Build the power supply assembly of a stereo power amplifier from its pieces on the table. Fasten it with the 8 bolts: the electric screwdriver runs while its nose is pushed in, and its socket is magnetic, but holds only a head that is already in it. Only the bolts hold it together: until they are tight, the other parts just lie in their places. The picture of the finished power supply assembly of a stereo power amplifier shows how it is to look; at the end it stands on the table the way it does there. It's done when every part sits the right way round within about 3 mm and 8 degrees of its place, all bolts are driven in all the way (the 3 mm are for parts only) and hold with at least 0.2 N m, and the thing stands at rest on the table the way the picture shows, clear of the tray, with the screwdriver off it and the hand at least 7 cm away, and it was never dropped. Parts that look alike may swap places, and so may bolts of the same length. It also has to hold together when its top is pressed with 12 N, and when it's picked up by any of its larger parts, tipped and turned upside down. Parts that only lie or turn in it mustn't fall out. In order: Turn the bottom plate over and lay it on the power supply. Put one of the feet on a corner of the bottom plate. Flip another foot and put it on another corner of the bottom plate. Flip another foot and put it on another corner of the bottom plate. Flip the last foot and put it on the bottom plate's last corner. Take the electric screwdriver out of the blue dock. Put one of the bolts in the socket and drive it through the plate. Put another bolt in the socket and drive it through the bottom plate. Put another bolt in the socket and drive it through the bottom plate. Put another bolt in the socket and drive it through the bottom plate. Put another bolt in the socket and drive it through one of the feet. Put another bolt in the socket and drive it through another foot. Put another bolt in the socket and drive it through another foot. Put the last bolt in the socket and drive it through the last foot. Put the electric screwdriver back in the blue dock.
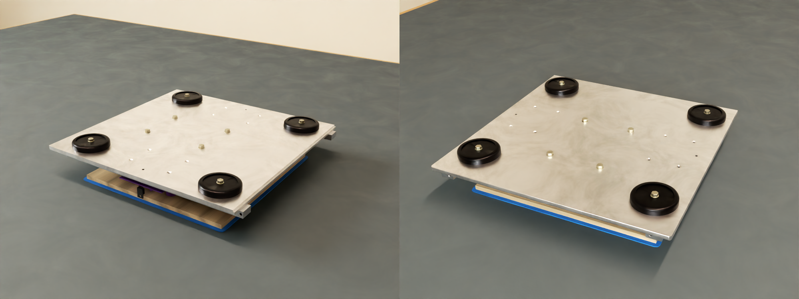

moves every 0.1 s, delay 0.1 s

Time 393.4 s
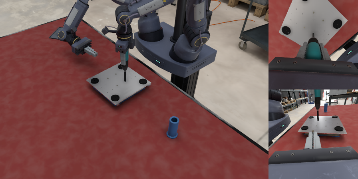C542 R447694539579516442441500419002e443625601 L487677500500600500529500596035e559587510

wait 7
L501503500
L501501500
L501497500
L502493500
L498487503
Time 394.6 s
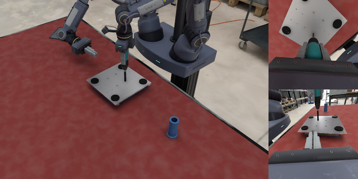C542 R447694539579516442441500419002e443625601 L487676500500600500529500596035e559587510

L490477510
L481473519
L473474526
L469478530
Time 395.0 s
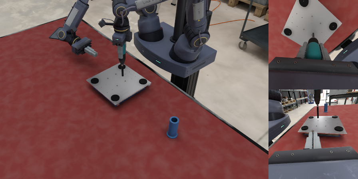C542 R447694539579516442441500419002e443625601 L482668504500600500530500596035e557587512

L467478534
L468480534
L469480534
L469483533
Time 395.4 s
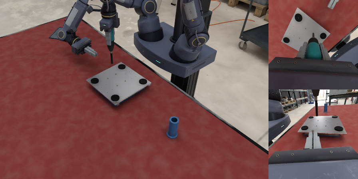C542 R447694539579516442441500419002e443625601 L468659518500600500530500596035e546589517

L466487534
L465493533
R501499500 L469497528
L476501522
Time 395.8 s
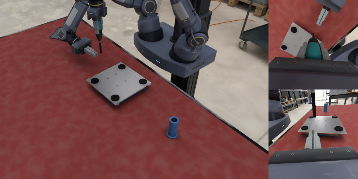C542 R447694539579516442441500419002e443625601 L453654532501600500530500596035e531595525

L486506513
L495507506
L500503501
hold
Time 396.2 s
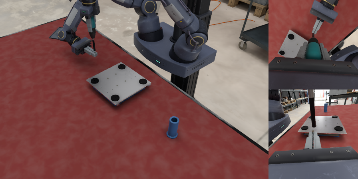C542 R447694539580516442441500419002e443625601 L445656539500600500530500596035e524599529

hold
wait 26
L502499500
L504501500
L505502501
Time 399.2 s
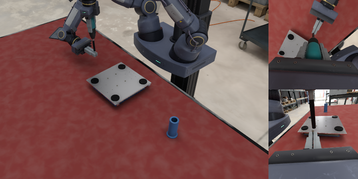C542 R447694539580516442441500419002e443625601 L446657539500600500530500596035e524599529

L504502501
L504502500
R501499500 L503502500
L502501500
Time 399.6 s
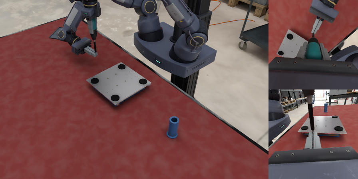C542 R447694539580516442441500419002e443625601 L447659539500600500530500596035e525598529

L502501501
L502500500500503500500
L502499500501506499500
L502499500501508499500
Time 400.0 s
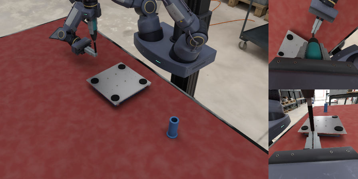C542 R447694539580516442441500419002e443625601 L447659540500600500533500595035e525598529

L502499501500509501500
L502499501500509501500
L502499500500509500500
L501499499500515499500
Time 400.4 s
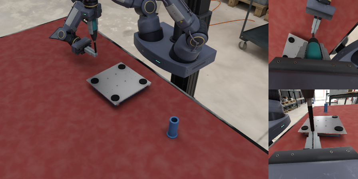C542 R447694539579516442441500419002e443625601 L447660540500600500545500589035e525598528

L501498499500527499500
L502498500500534500500
L502498500500536500500
L501498500500537500500
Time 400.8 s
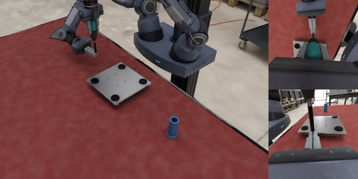C542 R447694539579516442441500419002e443625601 L447660539500600500577500563035e525599526

L501499500501536500500
L501499500501517500500
L502498500500484500500
L502498500500462500500
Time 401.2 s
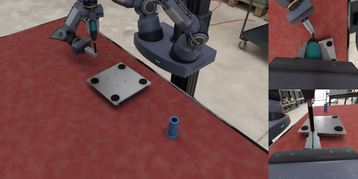C542 R447694539579516442441500419002e443625602 L447660539500600500594500535035e524601524

L502498500500456500500
L502499500500453500500
L502499500500453500500
L502499501500454500500
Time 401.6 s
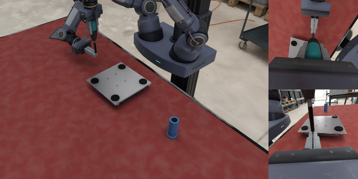C542 R447694539580516442441500419002e443625601 L447660539500600500551500586035e525599527

L502498501500455500500
L502499501500466500500
L501500500500483500500
hold
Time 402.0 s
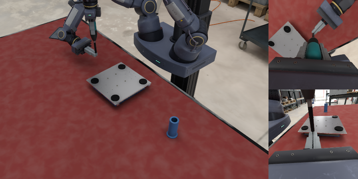C542 R447694539580516442441500419001e443625601 L447660540500600500497500600035e525598531

hold
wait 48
R502499500500500500514
R502499500500500500510
hold
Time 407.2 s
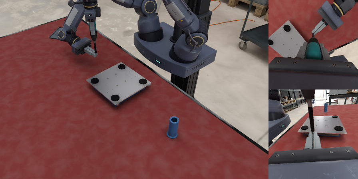C542 R447694539579517442441500419002e443625601 L447660540501600500496500600035e525598531

R501498500
R500499501
R496499504 L502496500
R492500507 L502494500
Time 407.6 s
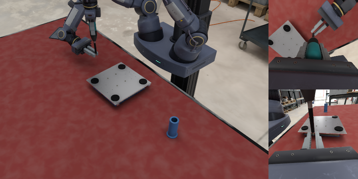C542 R447694539580516442441500419012e443624602 L447660540501600500496500600035e525598531

R492501507505501501500 L502492500
R493501507510502502500 L502492500
R490501511513502504500 L504492500
R486503517516503505500 L507492499
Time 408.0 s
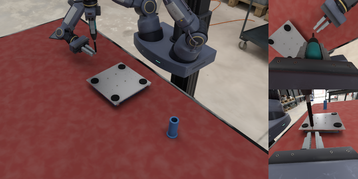C542 R443694543578522442440505420012e443623602 L447658540501600500496500600035e525598531

R483503521517504505500e507488498 L511494498
R483503523517504504500 L514496496
R481502526517504505500 L516498495
R479503530517505506500 L517498494
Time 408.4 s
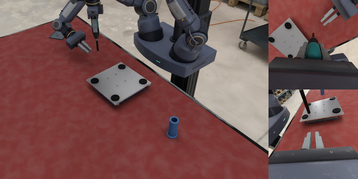C542 R436696551573541446435520427012e446618603 L451656539500600500496500600035e529595530

R476503533516506506500 L517498495
R474503535516507505500 L518499495
R472502537516507505500 L519501495
R471502538515507506500 L519502495
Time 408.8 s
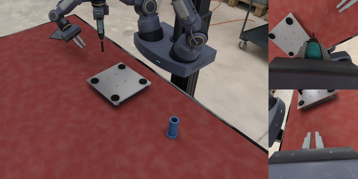C542 R425698566565559452427532440012e448615605 L458657537500600500496500600035e536591527

R470502540515508507500 L519503494
R469502541515508507500 L518503494
R469503541515509507500 L519503495
R469504541514509507496 L519503496
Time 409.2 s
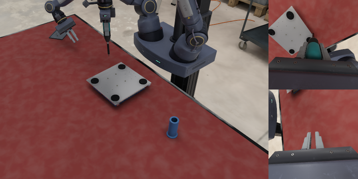C542 R411699583553575460417536457012e447615608 L465659534500600500496500600035e543588525

R468503541513509507500 L519504496
R469504539513510507500e493510502 L517504496
R469505538513510508500 L517506495
R470506537513510509500 L516507495
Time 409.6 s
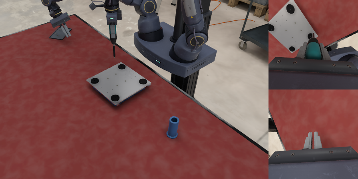C542 R397701601540587470409534477006e445618610 L473661532500600500496500600035e549585523

R473507536512511509500 L514508496
R477506533511511509500 L513507497
R479505530511511510500 L511508497
R479505527511511510500 L510508497
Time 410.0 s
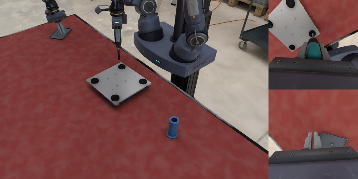C542 R384704617525595482403525498006e442622612 L479665531500600500496500600035e554584522

R481507524510512510500 L507507498
R484509522509511511500 L505506498
R488509517508510510500 L504506499
R492508512507509508500 L503505499
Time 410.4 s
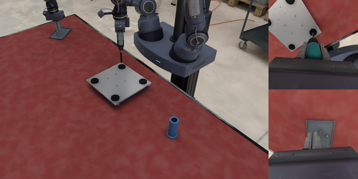C542 R375708628508599494402509517006e442622612 L481669530500600500496500600035e555584521

R495509508504505505500 L502503500
R497509505 L502502500
R499506503500500501500
hold
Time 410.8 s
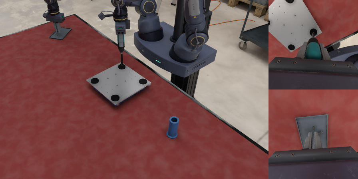C542 R372712632500600500403501526006e441623611 L482671530500600500496500600035e555584521

hold
hold
hold
hold
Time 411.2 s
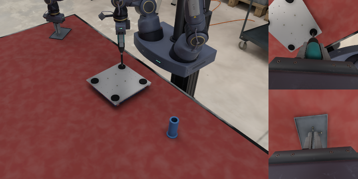C542 R372713632500600500403500526006e441624611 L482671530500600500496500600035e555584521

hold
hold
hold
hold
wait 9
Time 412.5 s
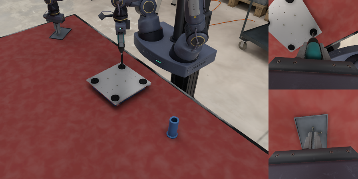C542 R372713632500600500403500526006e441624611 L482671530500600500496500600035e555584521

hold
hold
hold
hold
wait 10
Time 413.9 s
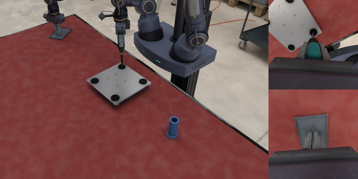C542 R372713632500600500403500526006e441624611 L482671530500600500496500600035e555584521

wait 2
L501499500
hold
L500500500
L500501500
L501501500
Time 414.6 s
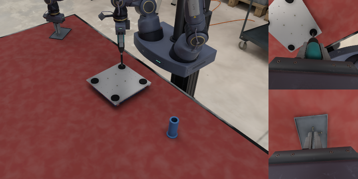C542 R372713632500600500403500526006e441624611 L482671530500600500496500600035e554584521

hold
L501499499
L502499499
L504499500
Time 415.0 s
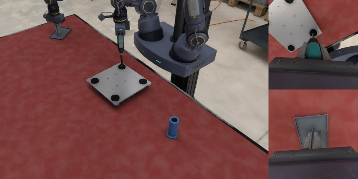C542 R372713632500600500403500526006e441624611 L481672530500600500496500600035e554584521

L503498501
L500498502
L500498501
hold
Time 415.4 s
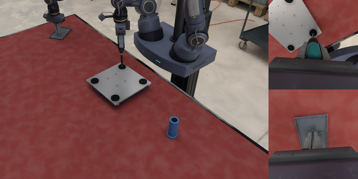C542 R372713632500600500403500526006e441624611 L482672530501600500496500600035e554584521

L502499499
hold
L501499499
hold
hold
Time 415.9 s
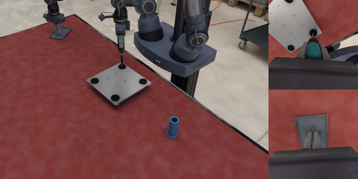C542 R372713632500600500403500526006e441624611 L482672530500600500496500600035e554584521

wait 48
R501500499 L501499500
R500503497 L501501500
R499506496501500500500 L501502500
R500506498 L501502500
R501504499 L502501501
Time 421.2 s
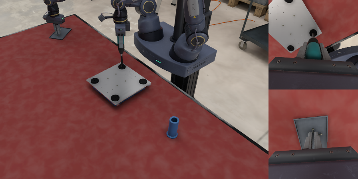C542 R372715631500600500403500526006e441625610 L482673530500600500496500600035e554584521

R502503500
R502503500500500500495 L503500501
R501501500 L501500501
L500500500
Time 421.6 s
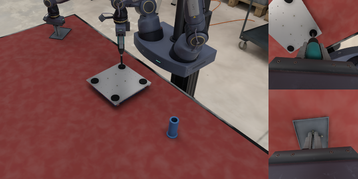C542 R372717631500600500403500526006e440626610 L482674530500600499496501600035e554584521

L500499498
L502499498
L503499499
L503499500
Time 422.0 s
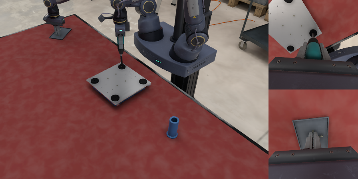C542 R372717631500600500403500526002e440626610 L482674530500600500496500600035e553584521

L502499500
L501500500
L501502500
L501503500
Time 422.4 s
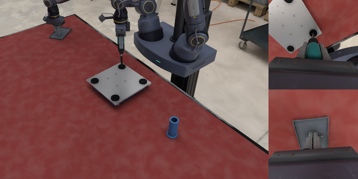C542 R372717631500600500403500526002e440626610 L482674530500600500496500600035e554584521

L501504500
hold
hold
hold
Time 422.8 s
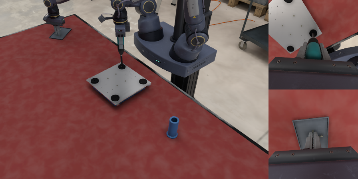C542 R372717631500600500403500526002e440626610 L481674530500600500496500600035e553584521

hold
hold
hold
hold
